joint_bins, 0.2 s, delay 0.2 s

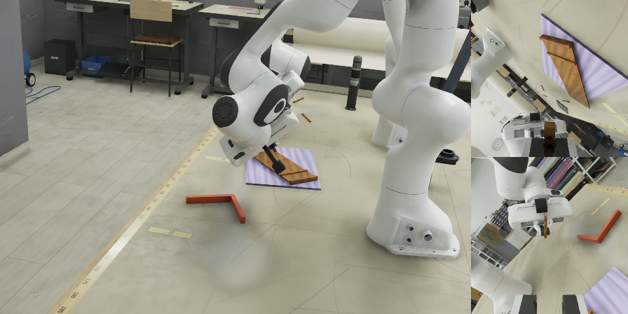R joints 19 19 5 139 112 80 -113, 454 8 196, 0 100 0, 68 0 -73, 20. L joints -44 5 32 148 48 73 77, 406 293 169, -27 -81 -52, 73 18 -66, 7. Camera 202 1715 701, 19 -91 -37, -97 -23 7

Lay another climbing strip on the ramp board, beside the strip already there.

128 128 128 128 128 128 128 62 137 140 136 128 163 125 118 0
